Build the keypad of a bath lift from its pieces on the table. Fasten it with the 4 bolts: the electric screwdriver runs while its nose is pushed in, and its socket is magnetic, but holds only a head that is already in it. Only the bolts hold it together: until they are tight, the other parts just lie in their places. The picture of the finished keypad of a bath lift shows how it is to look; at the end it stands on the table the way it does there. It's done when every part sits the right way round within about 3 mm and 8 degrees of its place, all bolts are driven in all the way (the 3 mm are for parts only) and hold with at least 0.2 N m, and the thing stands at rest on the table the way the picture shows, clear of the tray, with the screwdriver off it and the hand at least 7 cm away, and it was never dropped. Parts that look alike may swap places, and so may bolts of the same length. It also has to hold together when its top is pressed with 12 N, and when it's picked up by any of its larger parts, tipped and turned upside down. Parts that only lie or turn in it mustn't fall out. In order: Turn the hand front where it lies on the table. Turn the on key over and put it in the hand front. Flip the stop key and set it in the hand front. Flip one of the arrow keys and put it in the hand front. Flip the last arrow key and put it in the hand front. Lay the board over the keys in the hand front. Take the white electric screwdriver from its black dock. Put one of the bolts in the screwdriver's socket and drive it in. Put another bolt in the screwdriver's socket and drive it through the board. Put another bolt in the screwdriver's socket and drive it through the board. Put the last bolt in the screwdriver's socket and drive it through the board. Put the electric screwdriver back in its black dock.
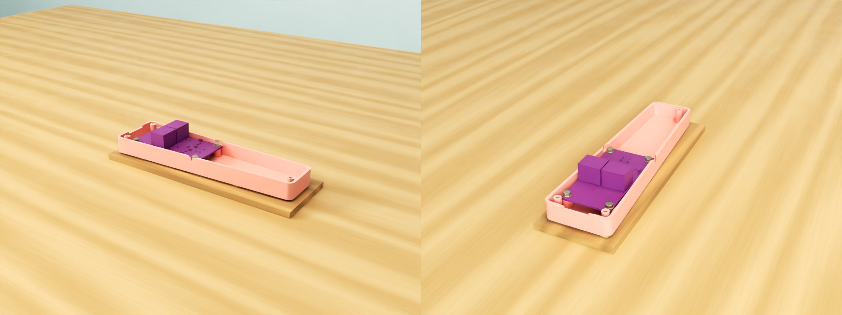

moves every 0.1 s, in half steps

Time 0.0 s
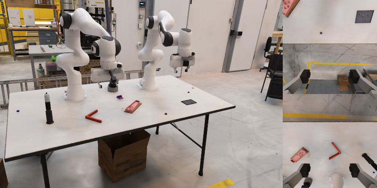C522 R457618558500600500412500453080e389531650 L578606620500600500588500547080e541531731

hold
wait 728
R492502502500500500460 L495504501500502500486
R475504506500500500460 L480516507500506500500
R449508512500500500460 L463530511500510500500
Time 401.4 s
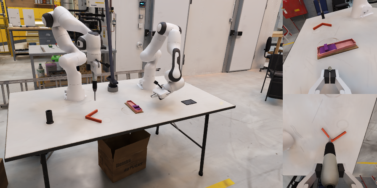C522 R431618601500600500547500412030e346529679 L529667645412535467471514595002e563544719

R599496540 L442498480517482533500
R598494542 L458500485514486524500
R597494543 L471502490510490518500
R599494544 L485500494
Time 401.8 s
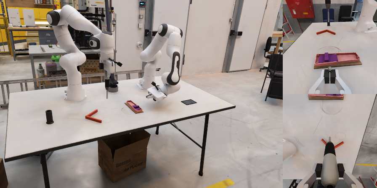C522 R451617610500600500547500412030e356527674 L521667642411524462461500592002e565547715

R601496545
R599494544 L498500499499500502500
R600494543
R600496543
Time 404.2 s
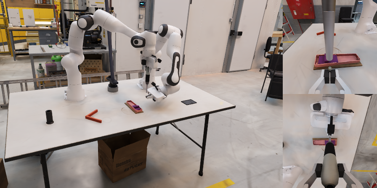C522 R520615642501600500547500412030e407533668 L521667642411523462461500592002e566548715

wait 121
R500508500
R501520503
R501528503
R502522501
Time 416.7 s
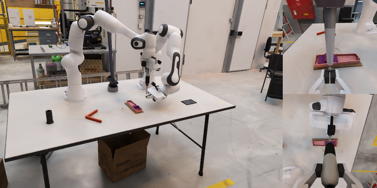C522 R520618642501600500547500412030e408534667 L521667642411523462461500592002e566548715

R502512501
L500498500
hold
hold
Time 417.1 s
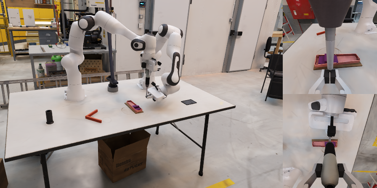C522 R521620642501600500547500412030e408534667 L521667642411523462461500592002e566548715

hold
hold
hold
hold
hold
hold
hold
R499498497
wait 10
R500500500
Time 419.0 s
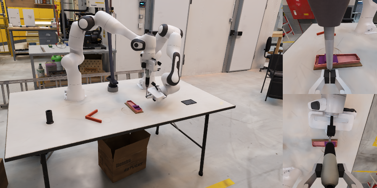C522 R521620642501600500547500412030e408534667 L521667642411523462461500592002e566548715

R500504500
R500508500
R501508498
R501508498
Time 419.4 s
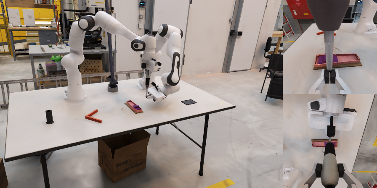C522 R521621642500600501547500412030e409534667 L521667642411524462461500592002e566548715

R500510500 L500498500
R500510500e505502508
R500512500
R500512500
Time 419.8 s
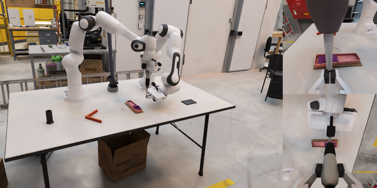C522 R521622642500600501547500412030e409535668 L521667642411524462461500592001e566548715

hold
hold
R497510501 L499498497499500502500
L498496499499500506500
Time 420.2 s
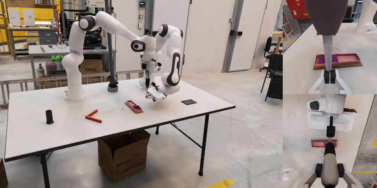C522 R521622642501600500547500412030e409534668 L521667642410523462461500592001e566548714

L500496500496500511500
L500496500493498517500
L500496500492498518500
L500496500493500517500
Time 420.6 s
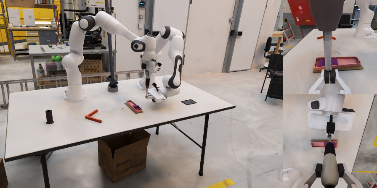C522 R521622642501600500547500412030e409534668 L520667642409512461460500592001e570552713

R499506502 L500496500495500513500
R499504502 L500496500497500510500
R500502500
R500502500
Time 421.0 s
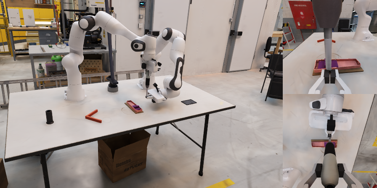C522 R521621642501600500547500412030e409534668 L520667642408506461461500592002e573555712

hold
hold
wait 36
R497504501
R495502504 L500498500501500498500
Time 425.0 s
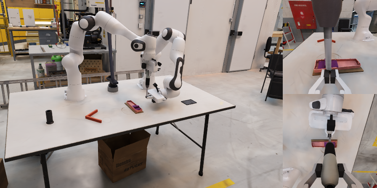C522 R521621642501600500547500412030e409534668 L520667642408506461461500592002e573555712

R496504507 L500498500504500493500
R497506505 L502498501505500487500
R499508502 L502498501506500485500
R498510499 L502498501505500484500
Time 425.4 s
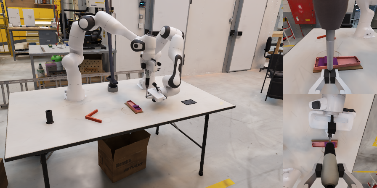C522 R521621642501600500547500412030e409534668 L521667642409514461460500592002e570552713

R497512501 L502498501506500485500
L502496501504500489500
R500510500 L501496498502500492500
R500510500
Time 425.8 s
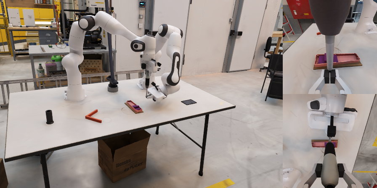C522 R521622642501600500547500412030e409534668 L521667642411524462460500592002e566548715

hold
L500496500500500504500
L498496499497500510500
R499510502 L498498499495500513500
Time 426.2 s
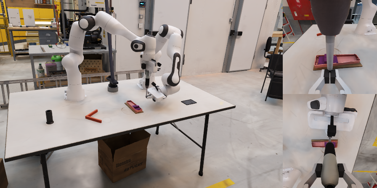C522 R521622642500600500547500412030e409534668 L521667642410520461461500592002e567549714

L500498500493500517500
L500496500492500518500
L500496500493500517500
R498504499 L498496499495500513500
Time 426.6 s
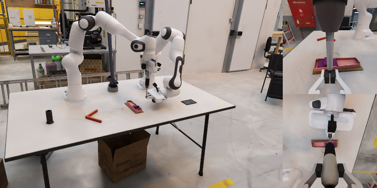C522 R521622642501600500547500412030e409534668 L520667642408509461461500592002e572554713

R498500499 L498496499498500508500
R498498499
L500498500
R500502500
hold
